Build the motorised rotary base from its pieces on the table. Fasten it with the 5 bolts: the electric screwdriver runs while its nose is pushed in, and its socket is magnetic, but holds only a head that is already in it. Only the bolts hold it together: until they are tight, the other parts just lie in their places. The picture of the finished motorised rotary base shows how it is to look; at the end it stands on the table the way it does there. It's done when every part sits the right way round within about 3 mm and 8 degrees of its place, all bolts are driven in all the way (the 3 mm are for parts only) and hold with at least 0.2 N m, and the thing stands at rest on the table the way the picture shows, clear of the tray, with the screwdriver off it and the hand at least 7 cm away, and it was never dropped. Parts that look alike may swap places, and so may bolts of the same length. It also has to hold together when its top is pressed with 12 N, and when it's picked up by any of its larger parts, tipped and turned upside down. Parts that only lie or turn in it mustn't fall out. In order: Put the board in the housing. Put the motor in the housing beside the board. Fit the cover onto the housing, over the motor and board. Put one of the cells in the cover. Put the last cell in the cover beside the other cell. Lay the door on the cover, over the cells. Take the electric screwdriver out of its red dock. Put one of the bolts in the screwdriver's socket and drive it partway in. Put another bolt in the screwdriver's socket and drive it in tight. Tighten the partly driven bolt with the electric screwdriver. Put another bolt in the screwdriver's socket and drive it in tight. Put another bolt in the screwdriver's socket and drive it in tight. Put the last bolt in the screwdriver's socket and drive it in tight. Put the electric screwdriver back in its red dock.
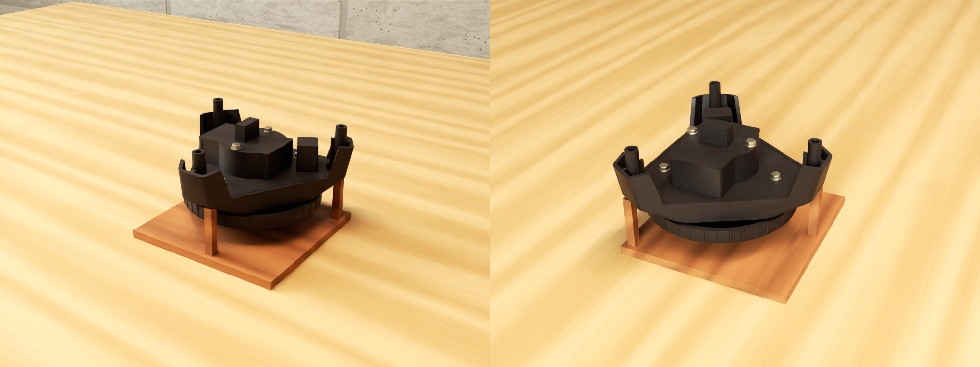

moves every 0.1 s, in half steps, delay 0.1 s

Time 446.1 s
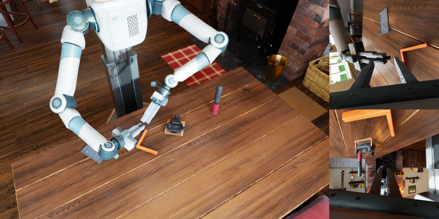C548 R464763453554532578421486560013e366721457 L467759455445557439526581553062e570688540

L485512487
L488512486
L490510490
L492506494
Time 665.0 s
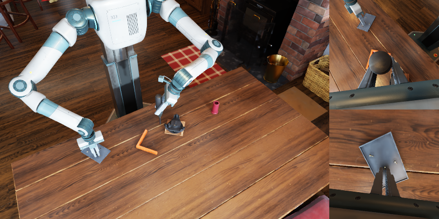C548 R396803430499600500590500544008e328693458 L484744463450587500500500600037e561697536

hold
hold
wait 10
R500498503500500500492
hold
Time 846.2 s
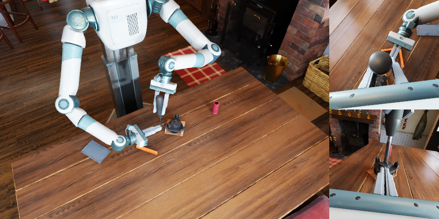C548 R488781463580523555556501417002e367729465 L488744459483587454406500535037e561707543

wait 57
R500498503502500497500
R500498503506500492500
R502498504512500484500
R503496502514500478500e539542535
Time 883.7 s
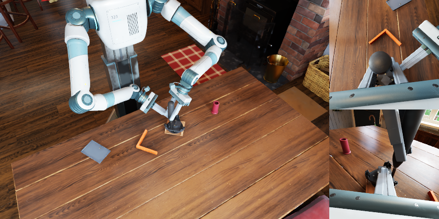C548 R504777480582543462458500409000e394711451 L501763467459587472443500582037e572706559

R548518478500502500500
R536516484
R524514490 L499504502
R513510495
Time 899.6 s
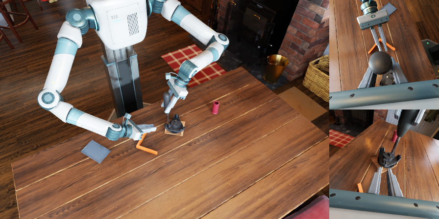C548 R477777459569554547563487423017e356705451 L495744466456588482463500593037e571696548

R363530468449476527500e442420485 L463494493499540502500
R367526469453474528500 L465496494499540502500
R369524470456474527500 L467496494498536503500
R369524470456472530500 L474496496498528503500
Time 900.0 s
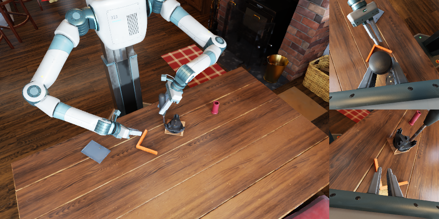C548 R455782453554575537575477438017e345692449 L488744464452588493486500599037e566695540

R365528469458470531500 L482496497499520502500
R365528469459468532500e465458504 L490494500499512502500
R363530468461468534500
R365534469463466535500
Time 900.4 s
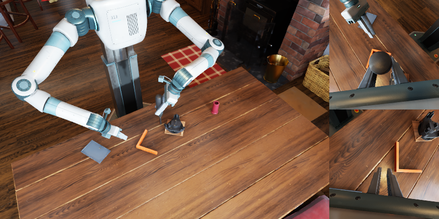C548 R436786448538589526586477454017e337684450 L485744463451587499498500600037e562695536

R367538469464466536500
R375536469467468535500e484488506
R387534473471472533500
R408528478479476526500
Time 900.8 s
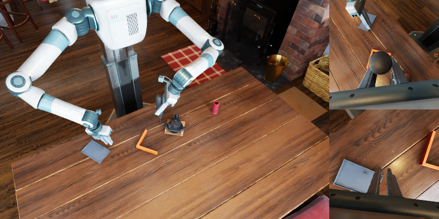C548 R412793443514598510597488477017e332681451 L485744463451587499500501600037e562695536

R432520485485482521500
R459512492
hold
R494500501498498503500
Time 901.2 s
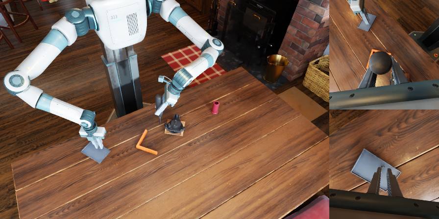C548 R399797439501600501599499489017e330680452 L485744463451587499500501600037e562695536

R499498502
hold
hold
hold
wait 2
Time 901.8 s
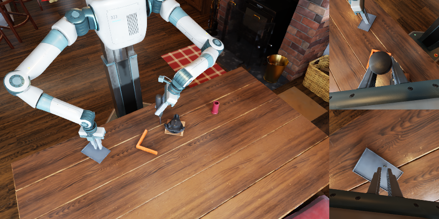C548 R398797439500600501599500490017e330680452 L485744463451587499500501600037e562695536

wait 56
R500498503
R500500503500502500500
R500504503500504500500
R500506503500506500500
R502508504499506502500
R502508504497506500500
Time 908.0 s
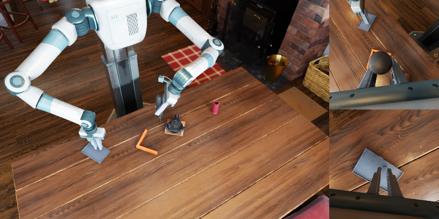C548 R398798439500600501599500488017e330681452 L485744463451587499500501600037e562695536

R502510504497506500500
R499510504500506500500
R499512504
R500512503
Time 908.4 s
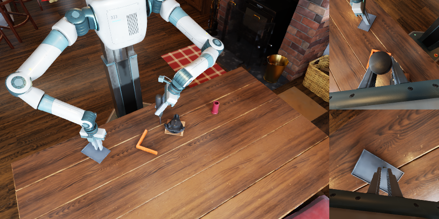C548 R398800439499600500599501485017e331682452 L485744463451587499500501600037e562695536

R500512503
R500510503
R500510503
R500508503
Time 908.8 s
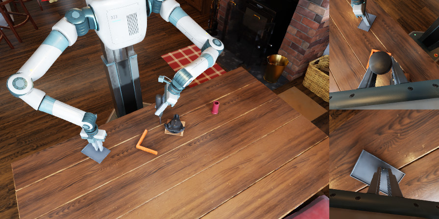C548 R398802439499600501599501484017e332683452 L485744463451587499500501600037e562695536

R500508503
Re509500494
R500498503
hold
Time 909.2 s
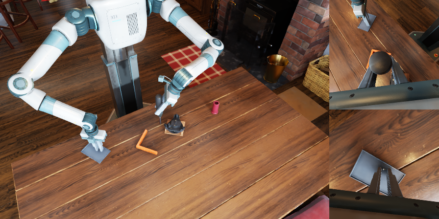C548 R398803439500600500599500484017e332684452 L485744463451587499500501600037e562695536

hold
hold
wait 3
R500498503500500500497
hold
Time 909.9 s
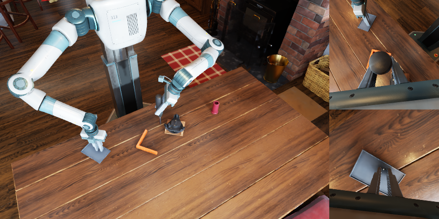C548 R398803439500600500599501484017e332683452 L485744463451587499500501600037e562695535

R499498502500500500497
R499498502500500500497
R499498502500500500497
R500498503500500500497
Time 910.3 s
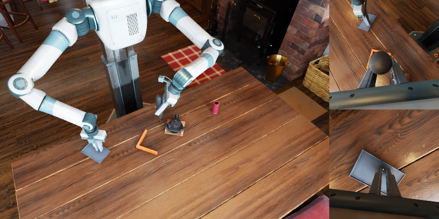C548 R398803439500600501599500484012e332683452 L485744463451587499500501600037e562695535

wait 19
R500496503
R500492503
R500488500
R498484496
R493484493
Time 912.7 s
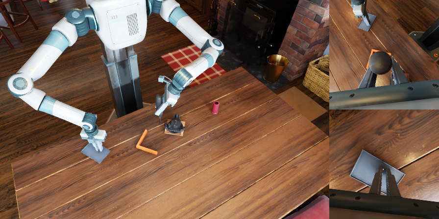C548 R398802439500600501599500484012e332683452 L485744463451587499500501600037e562695535

R489488487
R488496486
R491504489
R495510494
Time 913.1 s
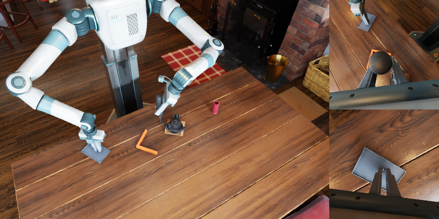C548 R397801437500600501599500484012e331682452 L485744463451587499500501600037e562695535

R497510498
R500506500497500500505
hold
hold
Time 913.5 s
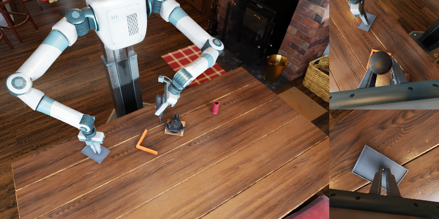C548 R396803436500600501599500484016e331683452 L485744463451587499500501600037e562695535

R500498503
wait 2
R500496503
R500492503
R500486503500496500500
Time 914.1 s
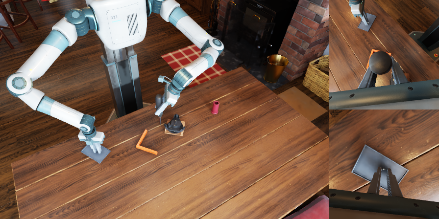C548 R396803436500600500599500484017e331683452 L485744463451587499500501600037e562695535

R500482503500488500500
R502480504500474500500
R504482505500456500500
R504486505500442500500
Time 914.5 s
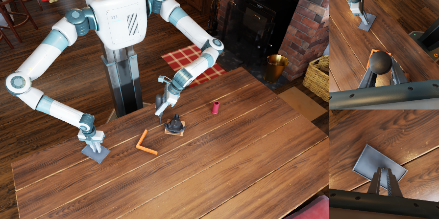C548 R396801436500600500599500490017e330682452 L485744463451587499500501600037e562695535

R506490505500434500500
R506492505500430500500
R505494506500428500500
R505494506500426500500
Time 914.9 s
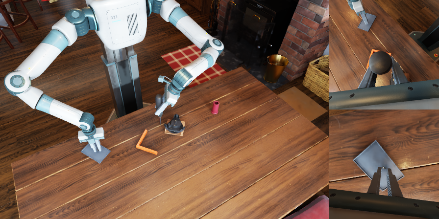C548 R397799436500600500597500524017e331680452 L485744463451587499500501600037e562695535

R506492505500426500500e515488489
R506492505500426500500
R505492506500428500500
R506492505500428500500
